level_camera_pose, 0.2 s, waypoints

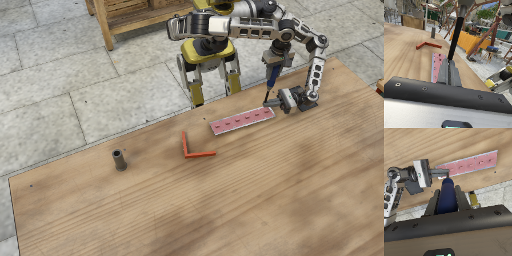R 328 849 903, 0 100 0, -94 0 -35, 32. L 335 1024 903, -98 0 -18, -18 0 98, 3. Base. Camera 1876, 0 80 60, 100 0 0
R582712476500600500406500465032 L584756476402500482482500598003 B500500500

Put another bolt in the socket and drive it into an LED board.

R582713476500600500406500465000 L584755476402500482482499598005 B500500501
